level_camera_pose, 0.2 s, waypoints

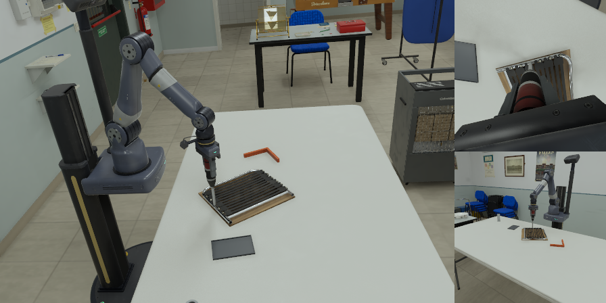R -145 804 1325, 0 100 0, -53 0 85, 37. Base. Camera 986, -5 48 88, 100 10 0
R464701581500600500447500585037 B500500500

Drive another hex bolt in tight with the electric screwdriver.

R464700581499600500446500584000
